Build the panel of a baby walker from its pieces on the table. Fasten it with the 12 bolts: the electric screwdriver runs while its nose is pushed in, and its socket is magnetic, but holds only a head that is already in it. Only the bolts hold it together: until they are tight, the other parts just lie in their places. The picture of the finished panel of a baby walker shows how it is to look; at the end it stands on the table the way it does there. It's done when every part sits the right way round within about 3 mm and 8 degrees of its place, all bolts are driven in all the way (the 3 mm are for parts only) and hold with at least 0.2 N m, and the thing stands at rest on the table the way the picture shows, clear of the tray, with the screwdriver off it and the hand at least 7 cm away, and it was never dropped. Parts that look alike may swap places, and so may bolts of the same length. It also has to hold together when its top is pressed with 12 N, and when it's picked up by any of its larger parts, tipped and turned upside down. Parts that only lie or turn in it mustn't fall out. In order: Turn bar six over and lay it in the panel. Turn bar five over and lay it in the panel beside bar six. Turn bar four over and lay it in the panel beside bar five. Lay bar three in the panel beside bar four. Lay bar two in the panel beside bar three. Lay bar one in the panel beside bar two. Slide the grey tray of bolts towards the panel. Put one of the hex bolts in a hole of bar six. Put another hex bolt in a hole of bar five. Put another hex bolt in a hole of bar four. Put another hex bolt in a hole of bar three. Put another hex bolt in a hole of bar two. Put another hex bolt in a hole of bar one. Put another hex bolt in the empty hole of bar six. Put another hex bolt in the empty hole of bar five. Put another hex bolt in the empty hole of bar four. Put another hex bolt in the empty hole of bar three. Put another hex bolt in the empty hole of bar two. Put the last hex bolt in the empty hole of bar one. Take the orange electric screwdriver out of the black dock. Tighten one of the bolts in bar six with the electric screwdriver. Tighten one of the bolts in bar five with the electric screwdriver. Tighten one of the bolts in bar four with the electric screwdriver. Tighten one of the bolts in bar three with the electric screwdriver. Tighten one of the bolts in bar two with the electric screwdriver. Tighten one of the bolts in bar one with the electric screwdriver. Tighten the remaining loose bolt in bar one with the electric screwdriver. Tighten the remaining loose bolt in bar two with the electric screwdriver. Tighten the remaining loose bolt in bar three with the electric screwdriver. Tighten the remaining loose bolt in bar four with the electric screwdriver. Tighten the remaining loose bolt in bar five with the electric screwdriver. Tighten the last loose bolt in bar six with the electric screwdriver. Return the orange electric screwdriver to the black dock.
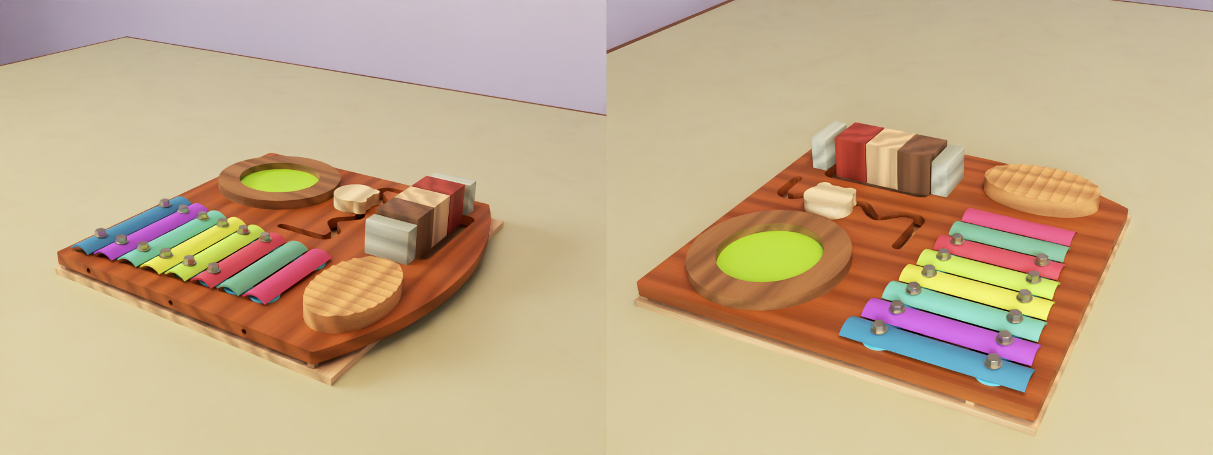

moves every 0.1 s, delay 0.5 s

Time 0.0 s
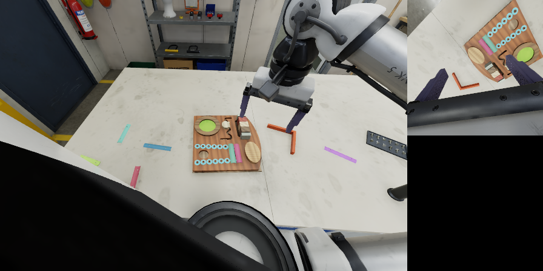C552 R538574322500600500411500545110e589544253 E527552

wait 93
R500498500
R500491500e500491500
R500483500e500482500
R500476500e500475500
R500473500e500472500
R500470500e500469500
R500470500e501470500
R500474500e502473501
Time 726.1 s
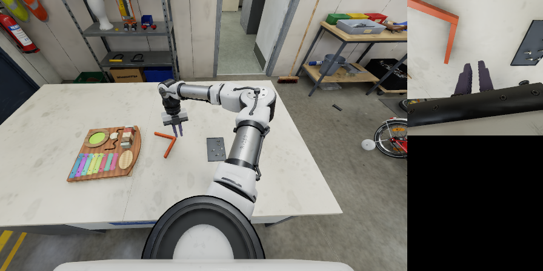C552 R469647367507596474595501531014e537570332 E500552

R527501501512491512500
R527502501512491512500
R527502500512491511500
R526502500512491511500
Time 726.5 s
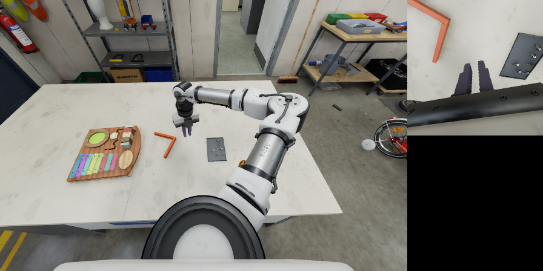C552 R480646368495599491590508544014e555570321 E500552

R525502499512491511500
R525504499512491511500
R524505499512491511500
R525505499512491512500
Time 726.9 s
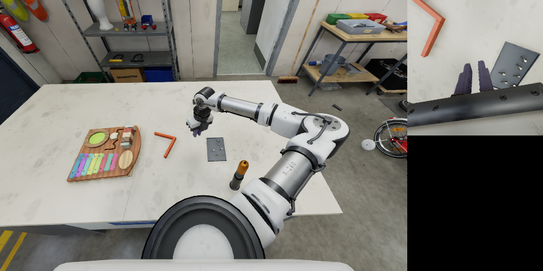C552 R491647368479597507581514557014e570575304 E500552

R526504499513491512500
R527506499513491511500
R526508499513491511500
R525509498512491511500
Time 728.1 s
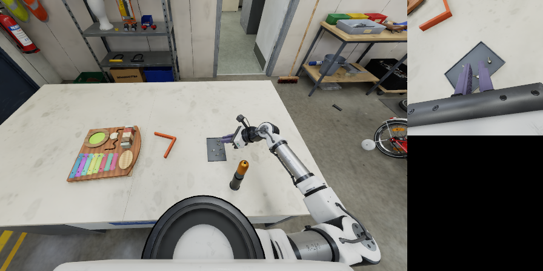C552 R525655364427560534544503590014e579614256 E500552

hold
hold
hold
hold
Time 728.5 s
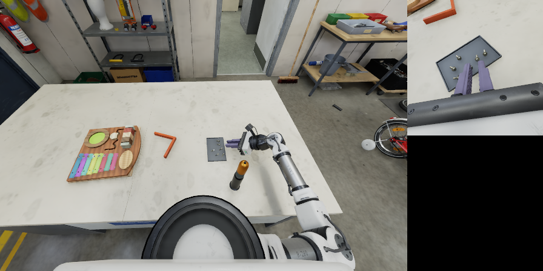C552 R527662365422553533539500592014e574623255 E500552

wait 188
R498501501
R493503504
R488505506
R485506507
R486506506
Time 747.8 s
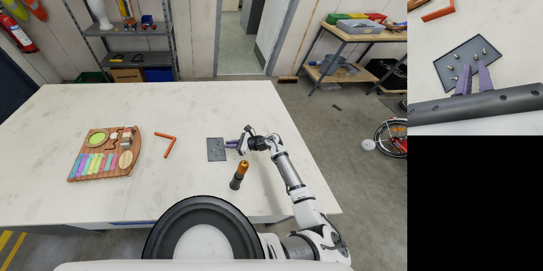C552 R526664365422553533539500592014e574623256 E500552

R490506505
R494506503
R497505502
hold
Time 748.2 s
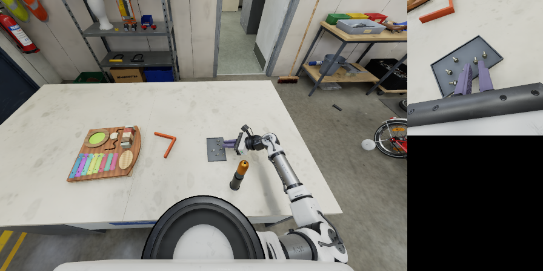C552 R522665367422553533539500592014e573624258 E500552

hold
R500500500500501500497
R500500500500501500507
hold
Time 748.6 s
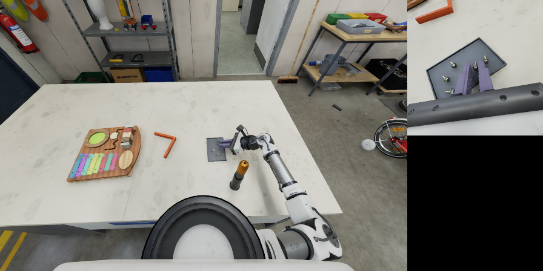C552 R519668369422553533539500592014e572626260 E500552

R499500500
R497500501
R497500502
R498500502
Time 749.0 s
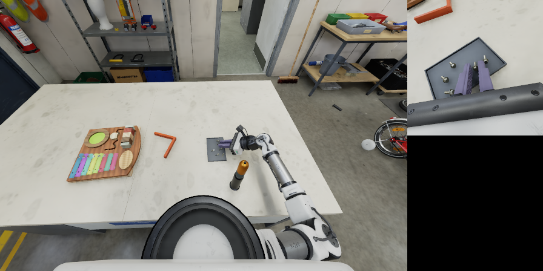C552 R519668369422553534540500592012e572626260 E500552

R499500501
hold
R500500500500500500497
hold
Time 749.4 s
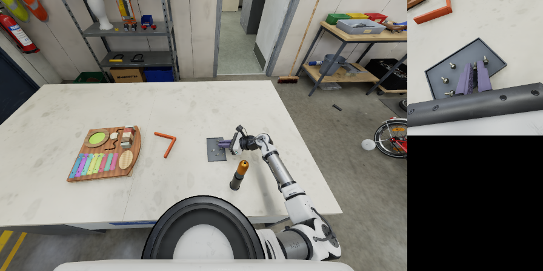C552 R518668369422553534540500592011e572626260 E500552

hold
hold
hold
hold
hold
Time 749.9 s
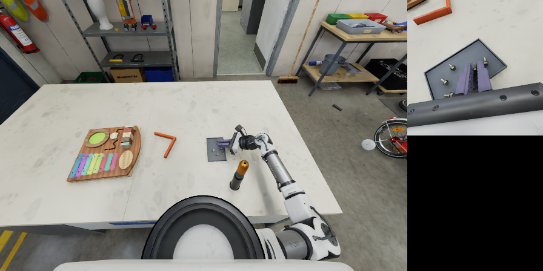C552 R518668369422553534540500592011e572626261 E500552

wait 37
R500499500
R499493500
R499486499
R498477498500499498500
R495471497500497496500
R485471494499494492500
R475475490497492488500e513469516
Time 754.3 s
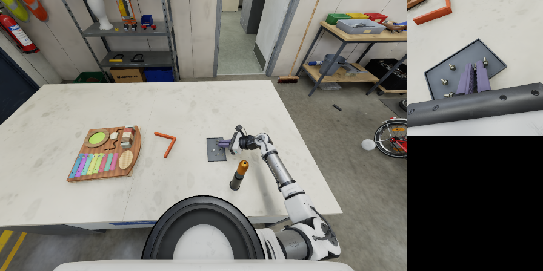C552 R518668369422553534540500592008e572625261 E500552

R469476489497491485500
R467476489497490484500
R467476489496489484500
R468477489496489484500
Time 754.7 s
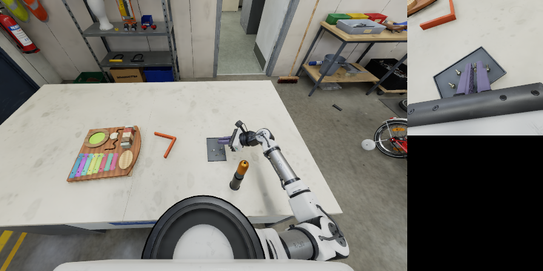C552 R515656368424558530536498593008e576618262 E500552

R467478488497489485500
R466480488498489485500
R464481488498489486500
R461482487498488486500
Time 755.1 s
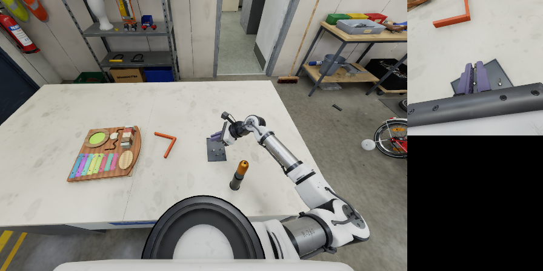C552 R503648364435573519524496597008e581601274 E500552

R457482486499487487500
R454483486500486487500
R452486486501485489500
R451489486502484490500
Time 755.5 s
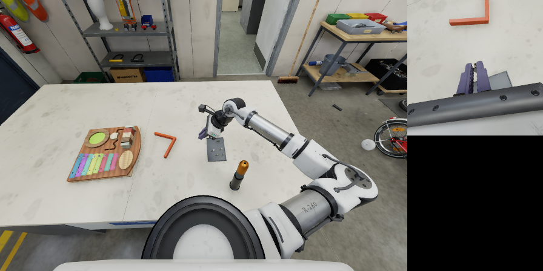C552 R489639359451587506508497600008e578585291 E500552

R450492486502484491500
R449493485502484492500
R448494485502485493500
R448495486503485493500
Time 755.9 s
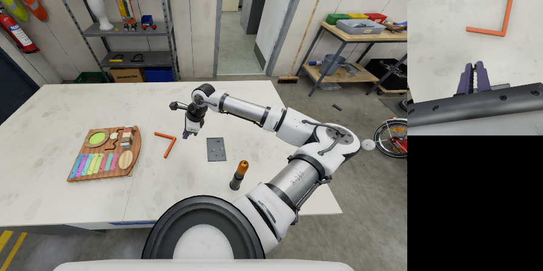C552 R468631353470595497485498599008e565572311 E500552

R449498487504484493500
R451502488504484494500
R451506489504484494500
R451509489504485494500
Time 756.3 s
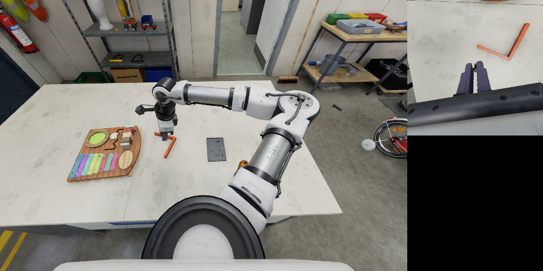C552 R450628348481598495465499594008e544564328 E500552

R450512488505485494500
R451515488507485495500
R452518489508485494500
R454520490508486494500
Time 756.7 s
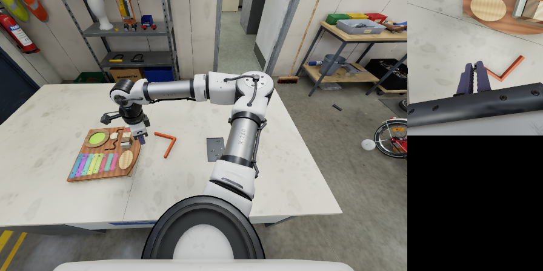C552 R429628343492600497445498583008e520561338 E500552

R454524491508486494500
R455527492509486494500
R455528491510486494500
R457527490510487495500
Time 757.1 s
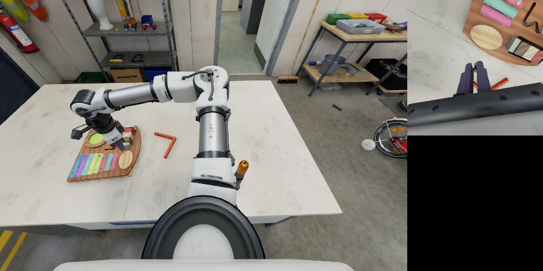C552 R408633338501600504428498569008e493561341 E500552

R465526492508489496500
R475525495506492497500
R487522498
R495517500501498500500
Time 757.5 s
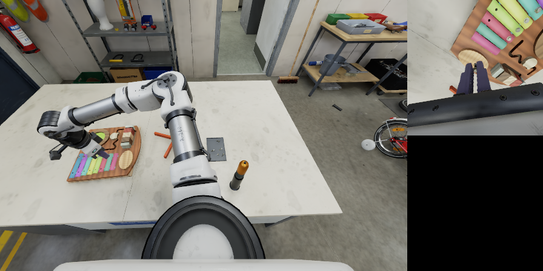C552 R387645334510598519414499551008e467566336 E500552

R500510501
hold
hold
hold
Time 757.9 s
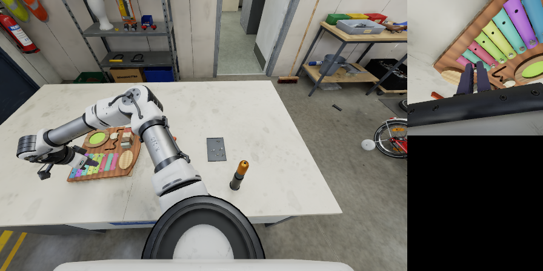C552 R376654331512595528408500540008e452571330 E500552

hold
hold
hold
hold
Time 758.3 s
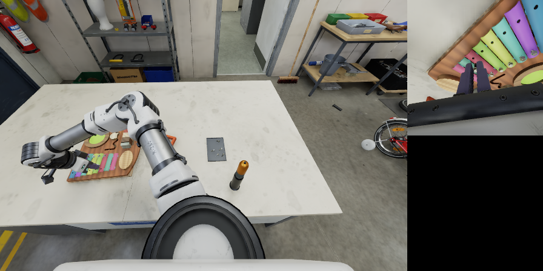C552 R375658331512595529408499539008e452573330 E500552

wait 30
R500501499
R500502498
R501503497
R501503497
R500503498
R500504499
R500505499
R500505500
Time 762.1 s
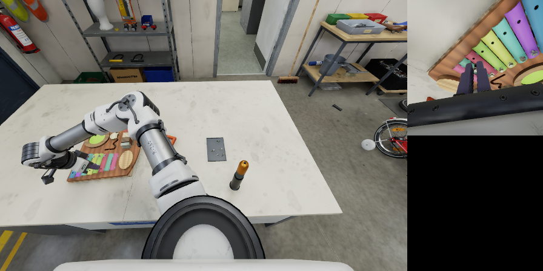C552 R375658331512595529408499539008e452573330 E500552

R499504500
hold
R500502500
hold
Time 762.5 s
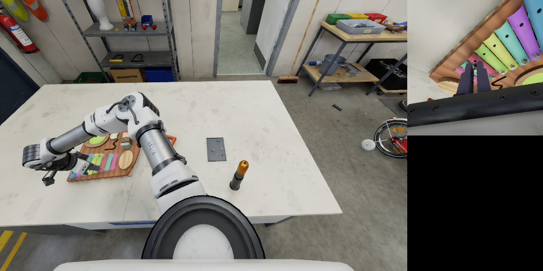C552 R375660330512595529408499539008e452574330 E500552

R501502500
R501502500
R501502500
R500502500
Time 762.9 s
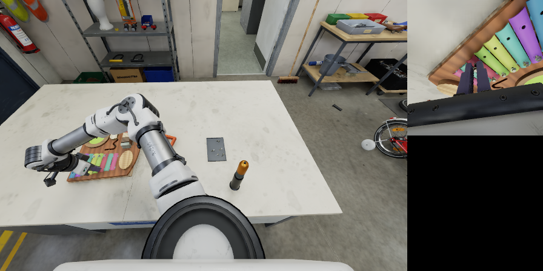C552 R375661330512595529408499539008e452575330 E500552

R500502500
R500502500
R499502500
R499502500
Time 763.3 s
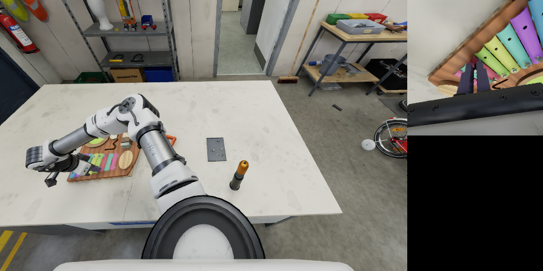C552 R376662330512595529408499539008e452575330 E500552

R500502501
hold
hold
hold
